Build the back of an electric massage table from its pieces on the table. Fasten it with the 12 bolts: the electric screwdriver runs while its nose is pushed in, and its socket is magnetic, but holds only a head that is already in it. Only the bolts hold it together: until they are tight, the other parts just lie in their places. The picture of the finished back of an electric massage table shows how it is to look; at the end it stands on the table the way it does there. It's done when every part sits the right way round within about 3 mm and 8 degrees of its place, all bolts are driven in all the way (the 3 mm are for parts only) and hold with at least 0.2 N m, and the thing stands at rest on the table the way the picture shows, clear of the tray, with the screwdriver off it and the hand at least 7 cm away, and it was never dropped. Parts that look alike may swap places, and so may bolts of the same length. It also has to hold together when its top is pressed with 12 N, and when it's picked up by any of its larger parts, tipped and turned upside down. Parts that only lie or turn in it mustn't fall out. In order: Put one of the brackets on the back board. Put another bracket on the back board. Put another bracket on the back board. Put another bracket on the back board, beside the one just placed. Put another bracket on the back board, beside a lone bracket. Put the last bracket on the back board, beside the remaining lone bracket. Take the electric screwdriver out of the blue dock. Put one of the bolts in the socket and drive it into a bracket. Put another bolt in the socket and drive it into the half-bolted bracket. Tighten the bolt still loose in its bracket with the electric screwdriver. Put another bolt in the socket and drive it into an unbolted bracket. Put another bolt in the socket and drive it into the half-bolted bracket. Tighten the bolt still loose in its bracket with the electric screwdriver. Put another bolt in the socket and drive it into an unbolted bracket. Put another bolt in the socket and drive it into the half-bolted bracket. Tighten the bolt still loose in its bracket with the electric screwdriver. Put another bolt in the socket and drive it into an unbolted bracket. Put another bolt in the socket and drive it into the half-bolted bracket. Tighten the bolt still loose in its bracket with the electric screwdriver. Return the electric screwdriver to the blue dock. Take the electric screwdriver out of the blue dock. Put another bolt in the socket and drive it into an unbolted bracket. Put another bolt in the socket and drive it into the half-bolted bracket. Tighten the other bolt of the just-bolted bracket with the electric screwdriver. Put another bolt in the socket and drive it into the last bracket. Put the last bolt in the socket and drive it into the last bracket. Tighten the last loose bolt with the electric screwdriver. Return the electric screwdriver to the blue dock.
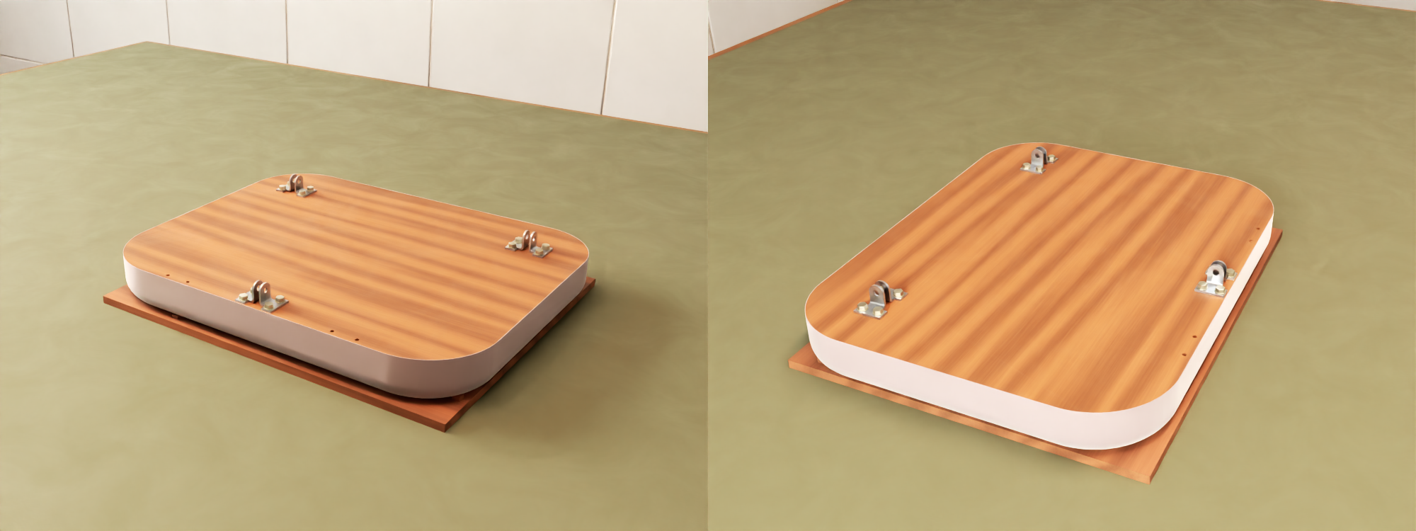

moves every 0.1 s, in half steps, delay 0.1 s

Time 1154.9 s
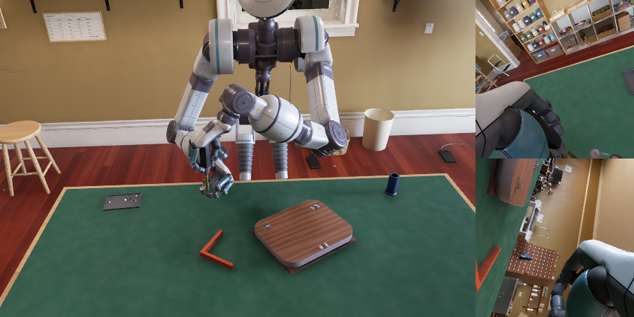C532 R469717533447518417579474444000t524550633i528565635m509556579e424738689 L470684533498600502586501551021t524462653i535422654m508420654e582690581

hold
hold
hold
hold
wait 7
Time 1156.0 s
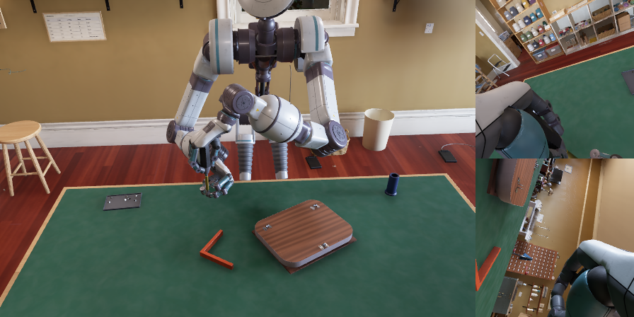C532 R469717533447518417579474444000t524550633i528565635m509556579e424738689 L470684533498600502586501551021t524462653i535422654m508420654e582690581

hold
hold
hold
hold
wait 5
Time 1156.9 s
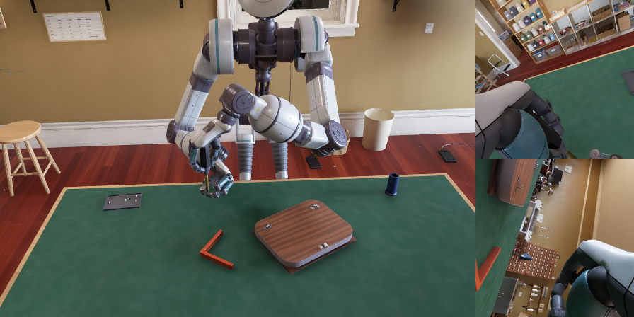C532 R469717533447518417579474444000t524550633i528565635m509556579e424738689 L470684533498600502586501551021t524462653i535422654m508420654e582690581

hold
hold
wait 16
R503500503t500504498 L501494502
R507500509t500500499i500501499m500499504 L502482501500502500500
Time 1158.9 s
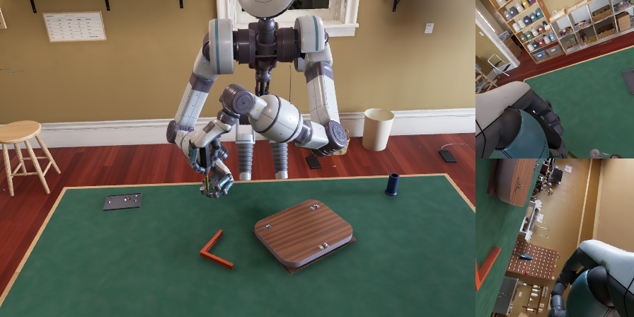C532 R469717533447518417579474444000t524550633i528565635m509556579e424738689 L470684533498600502586501551021t524462653i535422654m508420654e582690581

R507500517502502501500t500499500i500502500m500498509 L507466502e509474487
R501498527507502502500t500494500i499507500m499500508 L518444503500504500500e530448473
R489496536516504504500m499500508 L531430508500506500500e549430466
R469496540527506509500m500500506 L546420510500506500500e564422468
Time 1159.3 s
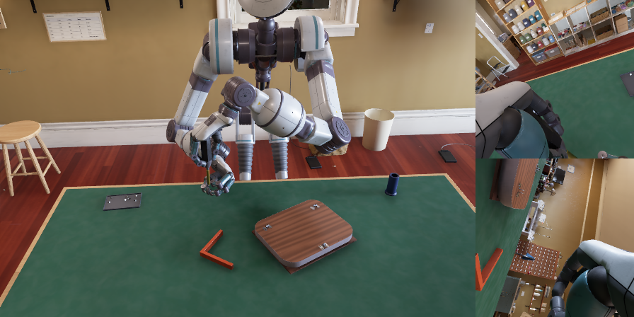C532 R469717538445522419578479441000t524546633i527571635m508555588e421736691 L473674534498600501588501548021t524462653i535422654m508420654e587681577

R447498540537508513500 L562422514500506500500e567436480
R425504535547508514500m500500502 L579428516500508500500e586434487
R410512535556508514500 L592442516502508499500e595448497
R405512532558508513500 L602450516502508499500
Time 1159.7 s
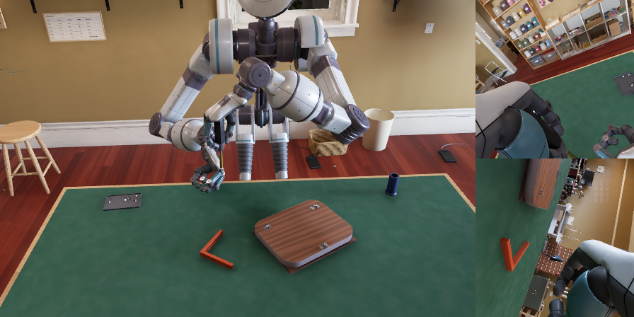C532 R455718546439538431576505435000t524544633i527572635m509554593e399721684 L488660537499600500590501544021t524462653i535422654m508420654e603668574

R406516534557508511500 L606468517502508501500
R407516532558506509500 L608484516502508499500
R405518532558504507500 L610496515502506499500
R403518533557502505500 L611504517502506499500t501474491i497512496
